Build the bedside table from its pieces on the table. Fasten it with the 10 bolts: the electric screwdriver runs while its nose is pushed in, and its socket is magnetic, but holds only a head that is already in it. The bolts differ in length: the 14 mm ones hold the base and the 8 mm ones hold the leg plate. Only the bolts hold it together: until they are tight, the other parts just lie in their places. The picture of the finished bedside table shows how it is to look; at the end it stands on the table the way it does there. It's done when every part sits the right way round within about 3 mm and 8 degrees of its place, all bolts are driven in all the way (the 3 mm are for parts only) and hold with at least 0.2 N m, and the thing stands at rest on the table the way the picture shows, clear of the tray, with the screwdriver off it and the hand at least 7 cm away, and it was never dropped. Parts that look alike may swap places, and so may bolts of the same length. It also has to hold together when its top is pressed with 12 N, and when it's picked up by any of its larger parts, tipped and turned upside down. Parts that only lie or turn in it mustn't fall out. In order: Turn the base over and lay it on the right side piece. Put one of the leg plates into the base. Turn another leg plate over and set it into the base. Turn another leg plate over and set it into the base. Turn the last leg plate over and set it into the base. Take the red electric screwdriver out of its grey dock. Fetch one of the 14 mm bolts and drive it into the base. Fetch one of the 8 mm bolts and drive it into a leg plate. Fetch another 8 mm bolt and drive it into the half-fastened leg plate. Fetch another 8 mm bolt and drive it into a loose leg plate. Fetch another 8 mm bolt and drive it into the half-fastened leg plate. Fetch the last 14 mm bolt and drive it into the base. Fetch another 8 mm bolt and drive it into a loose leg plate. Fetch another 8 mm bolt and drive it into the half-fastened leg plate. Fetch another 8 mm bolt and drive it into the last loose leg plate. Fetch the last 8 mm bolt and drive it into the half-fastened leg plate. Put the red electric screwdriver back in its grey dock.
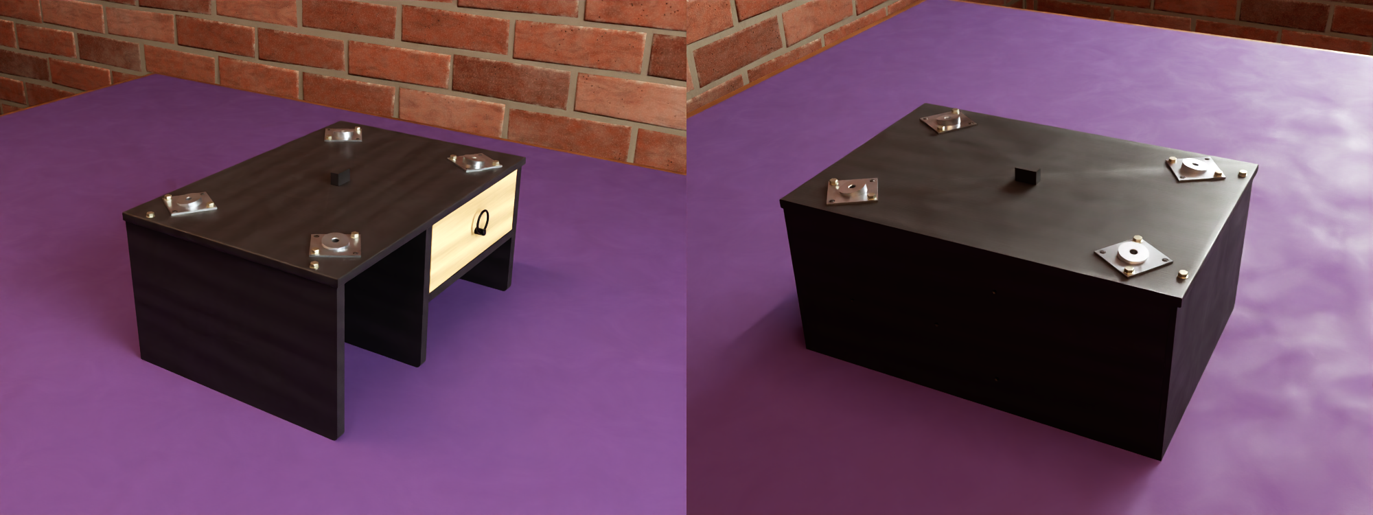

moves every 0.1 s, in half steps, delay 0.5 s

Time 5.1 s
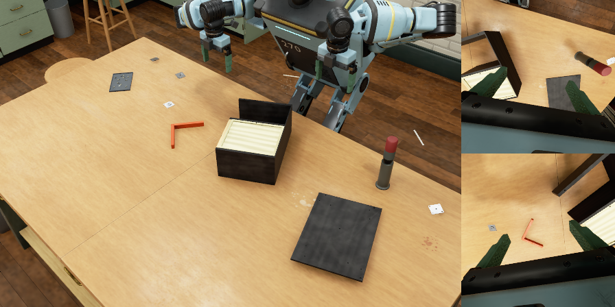C542 R473732636500600500571500429110e443711699 L570718575501600500571499429110e646672583

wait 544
B500501500
B501504500
B501509500
B502513500
B503517500
B503522500
B504526500
B504528500
B505530500
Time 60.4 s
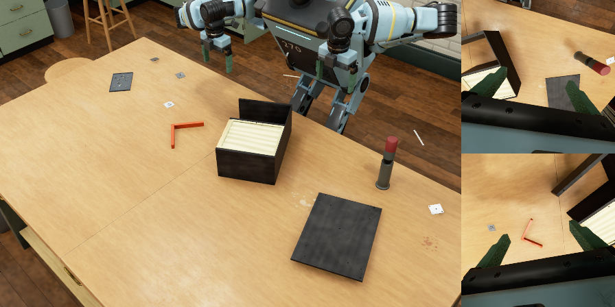C542 R475732634500600500571500429110e445711696 L571718573501600500571499429110e648672580

B505533500
B505535500
B505536500
B506537500
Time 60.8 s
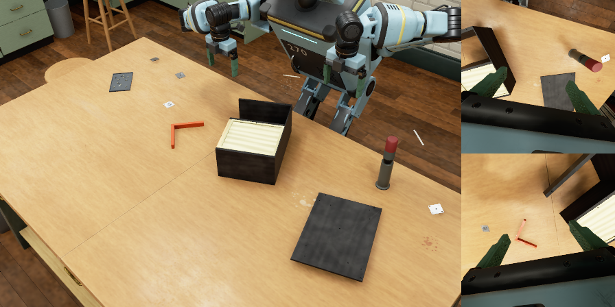C542 R481732626500600500571500429110e452711687 L577718565501600500571499429110e654672572

B506537500
B506537500
B505536500
B505534500
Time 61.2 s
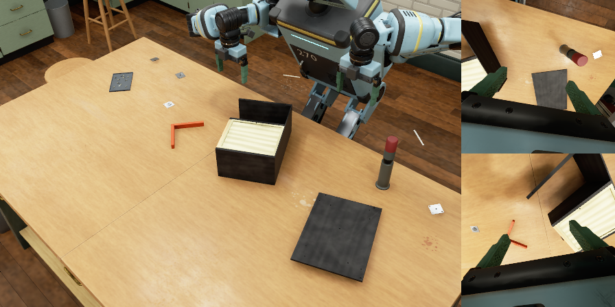C542 R490732614500600500571500429110e461711675 L586718552501600500571499429110e663672559

B505531500
B504529499
B504526499
B504523500
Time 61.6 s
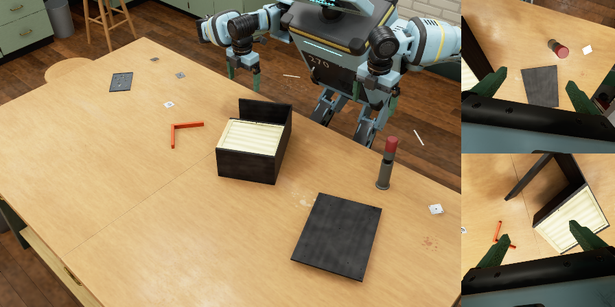C542 R500732600500600500571500429110e471711661 L596718539501600500571499429110e673672546

B503519501
B502515500
B501511500
B501506500
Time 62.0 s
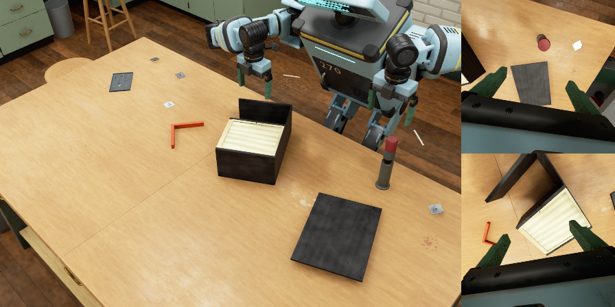C542 R508732589500600500570500429110e479711651 L604718528501600500571499429110e681672535

hold
hold
hold
hold
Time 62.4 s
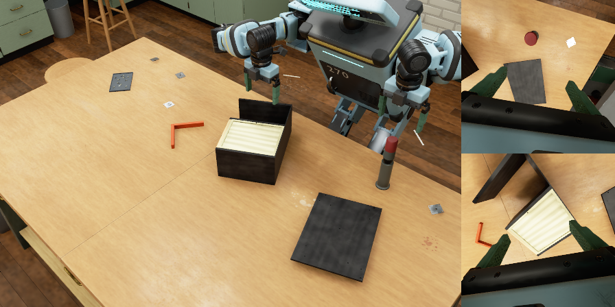C542 R513732583500600500570500429110e483711645 L609718521501600500571500429110e685672529

hold
hold
hold
hold
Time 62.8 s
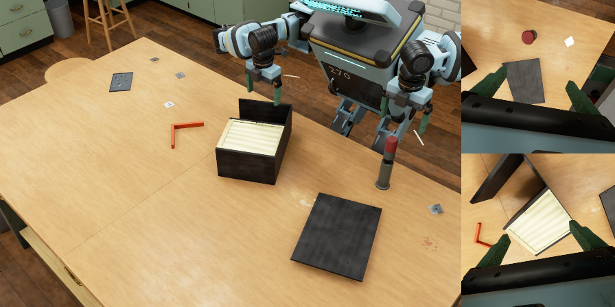C542 R513732582500600500570500429110e483711645 L609718521501600500571499429110e685672529

hold
hold
hold
hold
hold
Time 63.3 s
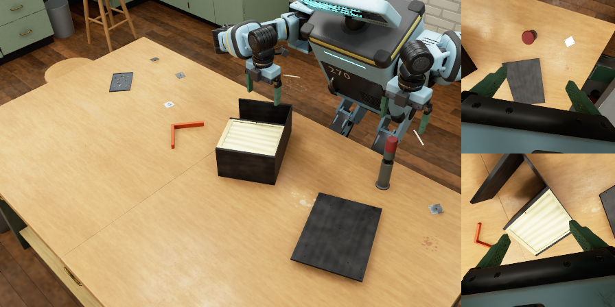C542 R513732582500600500571500429110e483711645 L609718521501600500571499429110e685672529

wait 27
L501500498500496500500
L503500495501492503500
L506498490502486504500
L507498483503478507500e516506505
L509500480505470508500
L512500477507464509500e522514506
L515500471507460511500e525516508
L518500469511454513500
L520502466513448513500e531524507
